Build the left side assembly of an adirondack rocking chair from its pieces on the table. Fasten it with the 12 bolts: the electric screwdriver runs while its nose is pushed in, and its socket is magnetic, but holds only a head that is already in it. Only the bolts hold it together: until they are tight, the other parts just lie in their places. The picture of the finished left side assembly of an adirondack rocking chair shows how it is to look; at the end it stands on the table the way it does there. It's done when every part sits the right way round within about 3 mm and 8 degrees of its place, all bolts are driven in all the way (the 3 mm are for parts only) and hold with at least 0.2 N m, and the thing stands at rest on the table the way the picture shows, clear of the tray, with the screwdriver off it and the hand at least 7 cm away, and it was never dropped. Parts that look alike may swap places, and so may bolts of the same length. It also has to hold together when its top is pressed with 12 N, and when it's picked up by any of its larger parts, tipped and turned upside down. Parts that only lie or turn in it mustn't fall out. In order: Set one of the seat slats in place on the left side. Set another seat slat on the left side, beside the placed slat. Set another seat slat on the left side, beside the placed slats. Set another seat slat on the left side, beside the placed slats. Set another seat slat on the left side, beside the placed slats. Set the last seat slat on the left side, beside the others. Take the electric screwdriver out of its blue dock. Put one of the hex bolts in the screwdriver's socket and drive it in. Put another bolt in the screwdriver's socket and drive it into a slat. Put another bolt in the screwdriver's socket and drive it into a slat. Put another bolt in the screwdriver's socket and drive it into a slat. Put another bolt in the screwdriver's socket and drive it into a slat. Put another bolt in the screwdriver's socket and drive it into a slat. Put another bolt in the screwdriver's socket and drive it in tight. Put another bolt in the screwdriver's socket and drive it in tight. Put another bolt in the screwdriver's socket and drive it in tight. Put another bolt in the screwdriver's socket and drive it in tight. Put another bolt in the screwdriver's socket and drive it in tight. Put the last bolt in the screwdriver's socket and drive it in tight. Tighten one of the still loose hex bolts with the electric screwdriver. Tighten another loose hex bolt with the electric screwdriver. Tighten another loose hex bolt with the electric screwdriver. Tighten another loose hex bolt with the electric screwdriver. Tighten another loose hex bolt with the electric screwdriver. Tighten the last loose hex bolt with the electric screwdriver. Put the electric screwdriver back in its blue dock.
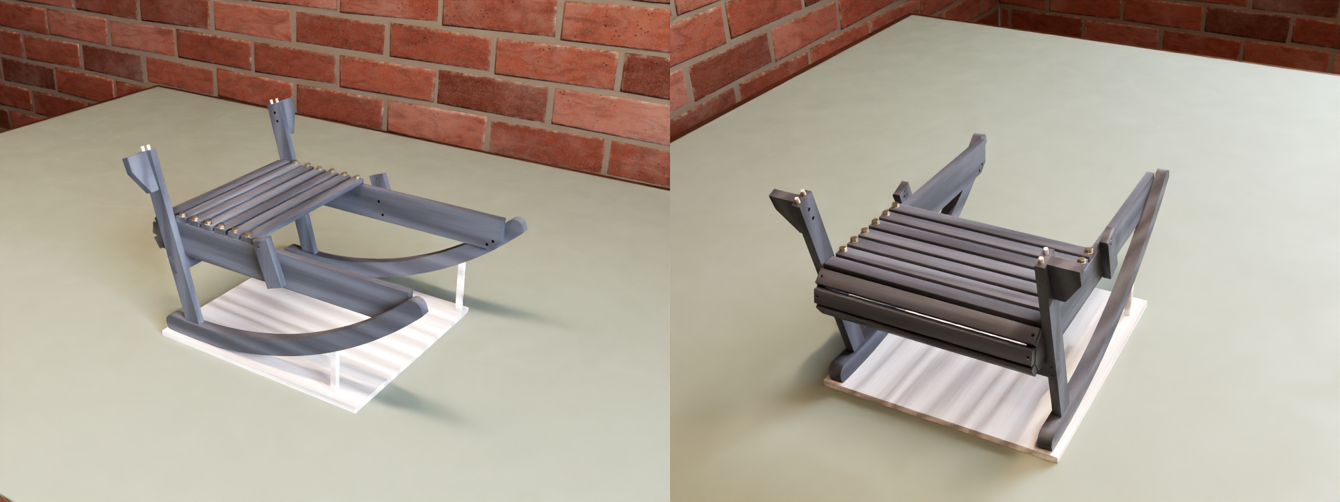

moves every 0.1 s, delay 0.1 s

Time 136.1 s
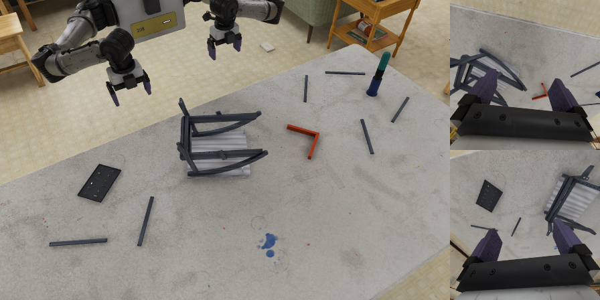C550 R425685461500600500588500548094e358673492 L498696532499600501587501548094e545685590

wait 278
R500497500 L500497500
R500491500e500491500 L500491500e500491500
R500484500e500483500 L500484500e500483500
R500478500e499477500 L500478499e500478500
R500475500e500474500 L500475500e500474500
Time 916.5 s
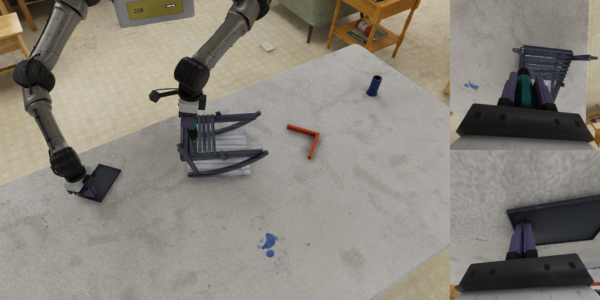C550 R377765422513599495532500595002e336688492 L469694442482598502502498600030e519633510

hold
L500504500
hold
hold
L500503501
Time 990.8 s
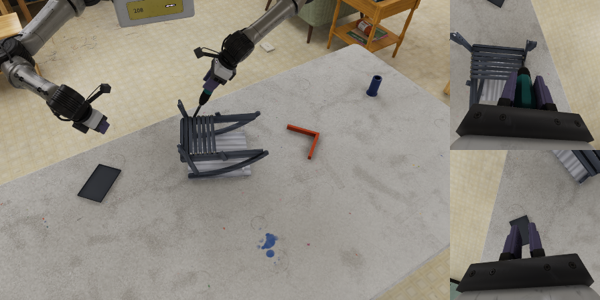C550 R399704447521592534586500448016e330665487 L484697487439579499502503600030e566640547

L507501500499500505500
L505499500500500503500
L503496500
L502493500
L501489500500500497500
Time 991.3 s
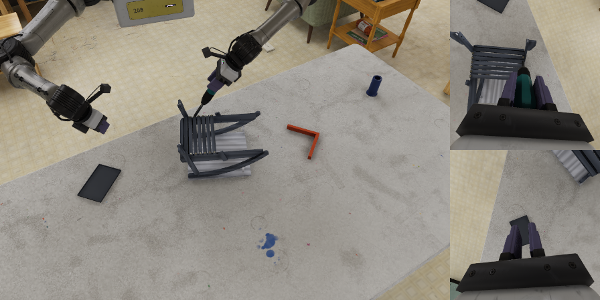C550 R399704447521592534586500448016e330665487 L487696488435576499502503600030e568642550

L497486500500500493500
L490484499501500489500e488473486
L482484498501500484500
L475485498501500479500
L472487498501499477500
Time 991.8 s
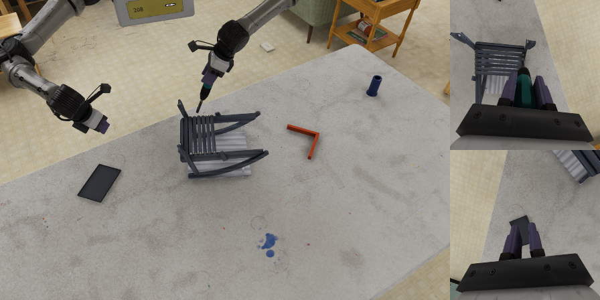C550 R399705447521592534586500448016e330665487 L480689487457590500502501600030e559626540

L475490498501499480500
L480494498501500485500e464473478
L487496499501500490500
L492497500500500493500
hold
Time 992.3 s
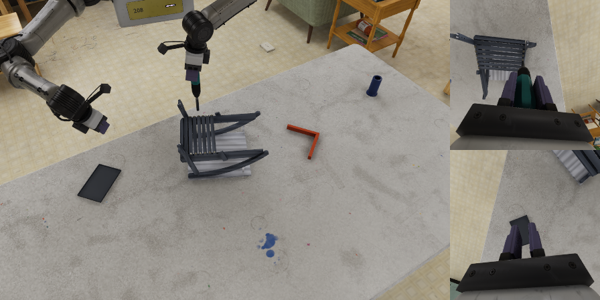C550 R399704447521592534586500448016e330665487 L470686487482598501501499600030e542613529

L499499500
hold
hold
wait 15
L500501500
L501504500501500500500
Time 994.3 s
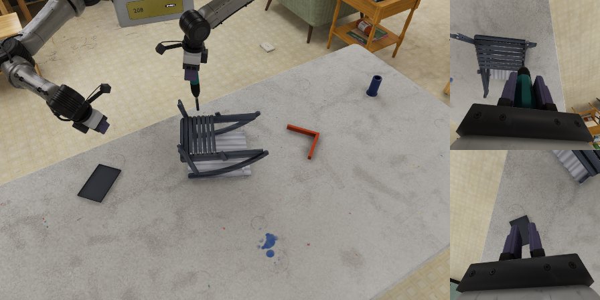C550 R399705447521592534586500448016e330665487 L470686487483598501502499600030e542613529

L501507500
L501509500
L500511500
L500511500
L500508500
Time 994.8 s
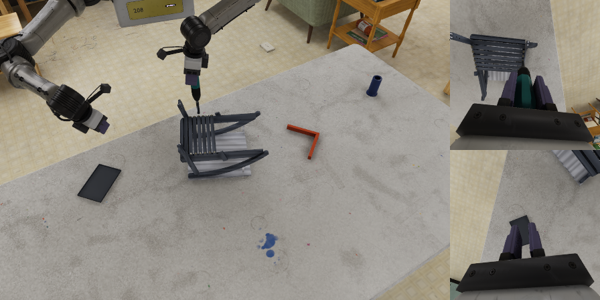C550 R399705447521592534586500448016e330665487 L470692487483598502502498600030e542616528

L500504500
L500501500
L500501500
L500500499
L500500498
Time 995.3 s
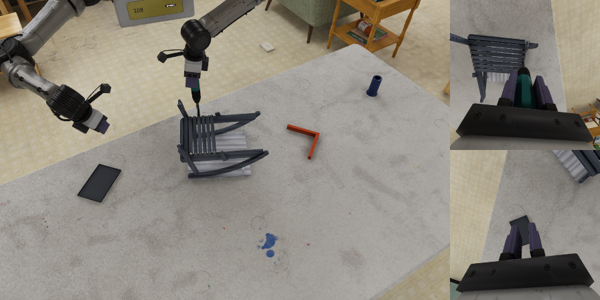C550 R399704447521592534586500448016e330665487 L470693487483598502502498600030e542617527

L500500499
L501500501
hold
L500501501
L499501500
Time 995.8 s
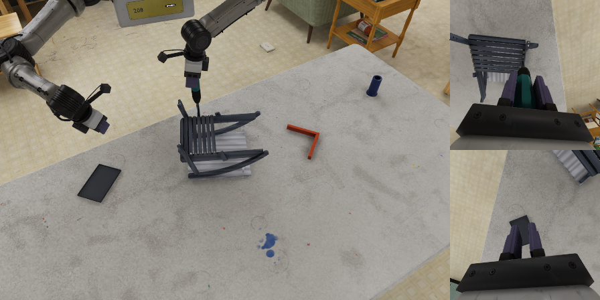C550 R399705447521592534586500448016e330665487 L470693487482598502501499600030e542617527

hold
L499501500
hold
hold
L500502500
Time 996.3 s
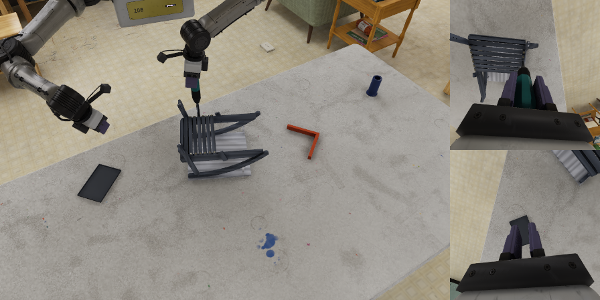C550 R399705447521592534586500448016e330665487 L470693487483599502502498600030e541617527

hold
hold
hold
hold
hold
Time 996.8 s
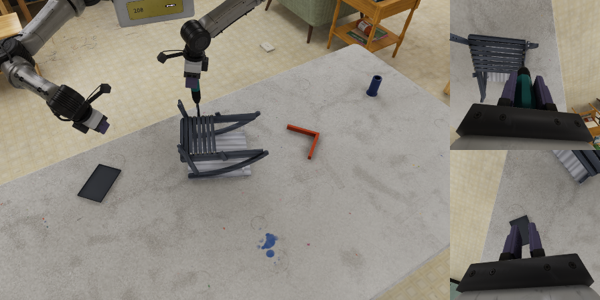C550 R399705447521592534586500448016e330665487 L470694487483599502502498600030e541617527

hold
hold
hold
hold
hold
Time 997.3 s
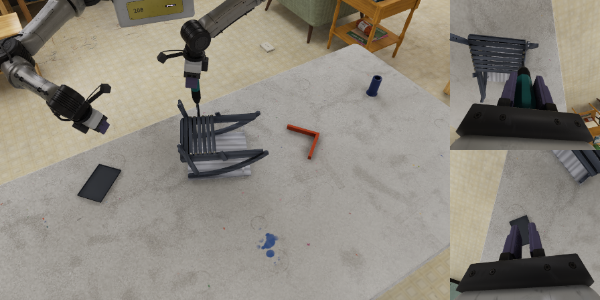C550 R399705447521592534586500448016e330665487 L470694487483599502502498600030e541617527

hold
L500500500
hold
L500499500
L500498500
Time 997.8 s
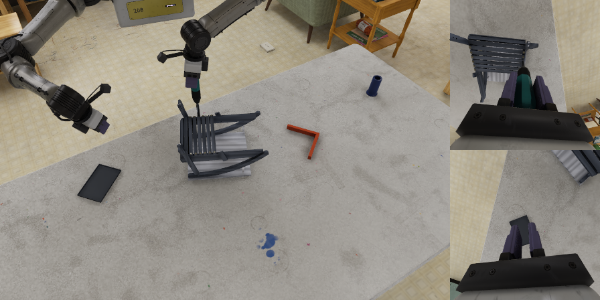C550 R399705447521592534586500448016e330665487 L470693487483598502502498600030e541617527

L499498500
hold
L500500499
hold
hold
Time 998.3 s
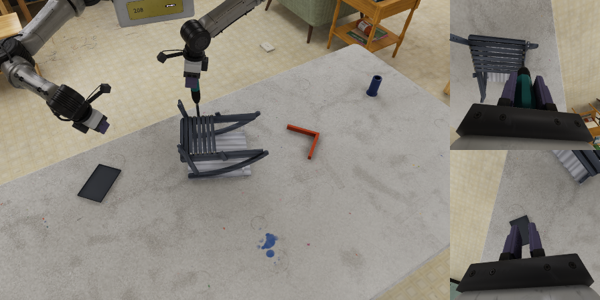C550 R399704447521592534586500448016e330665487 L470694486483598502502498600030e541617527

L501500500
hold
L500500501
hold
L499501500
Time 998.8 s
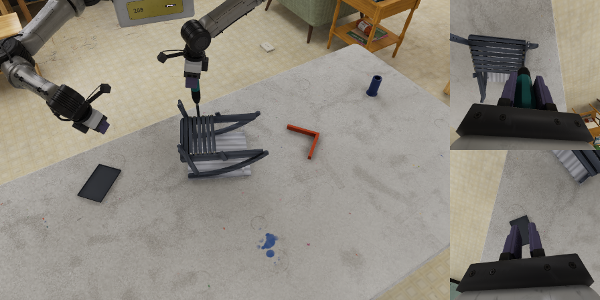C550 R399704447521592534586500448016e330665487 L470694487483598502502499600030e542617527

L499501499
L500501499
hold
hold
L500502500
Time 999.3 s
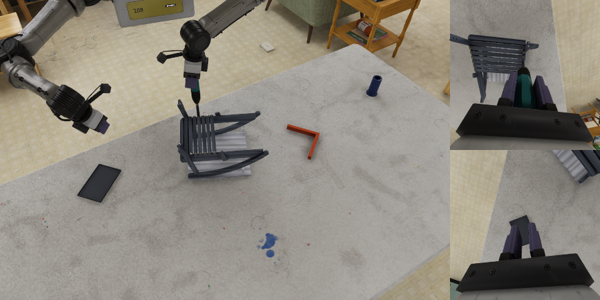C550 R399705447521592534586500448016e330665487 L470694486483598502502498600030e541618527

hold
L500501500
hold
hold
hold
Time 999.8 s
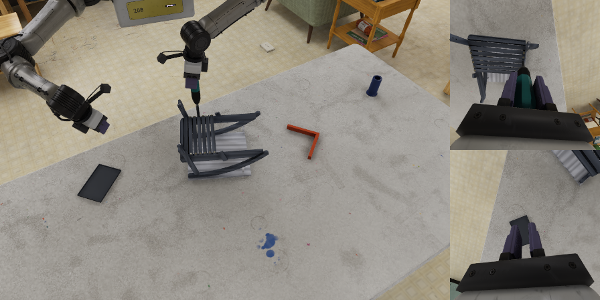C550 R399705447521592534586500448016e330665487 L470694486483598502502498600030e541618527

hold
hold
hold
hold
hold
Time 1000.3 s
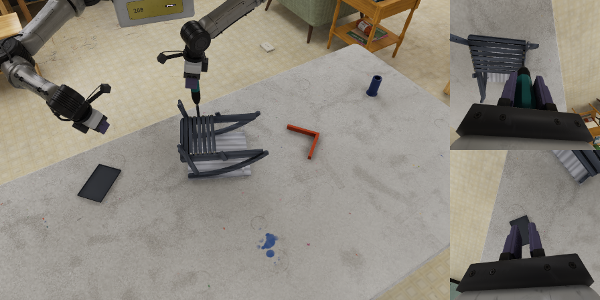C550 R399704447521592534586500448016e330665487 L470694486483598502502498600030e541618527

hold
hold
L500501500
L500502500
L501503500
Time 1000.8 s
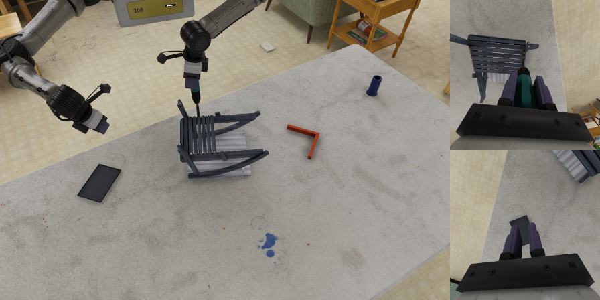C550 R399704447521592534586500448016e330665487 L470694486483598502502498600030e541618527

L501504501
L500504501
L500504501
hold
hold
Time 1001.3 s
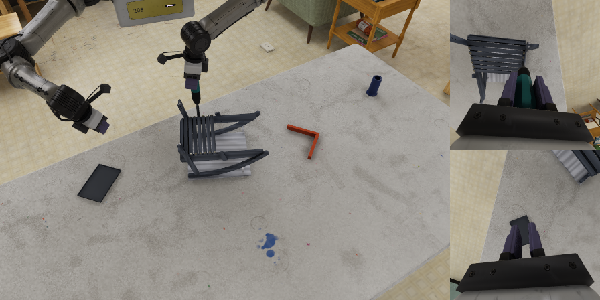C550 R399704447521592534586500448016e330665487 L470695486483598502502498600030e541618527

hold
L500504501
hold
hold
hold
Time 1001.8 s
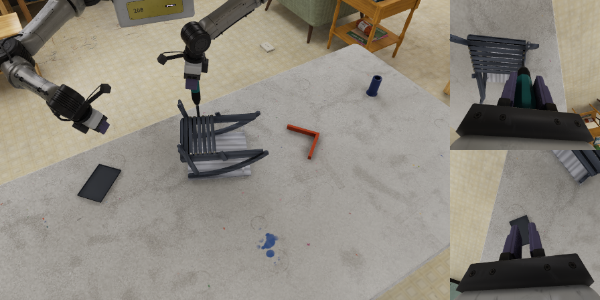C550 R399704447521592534586500448016e330665487 L470695486483598502501498600030e541618527

hold
hold
L500504501
hold
L500503501
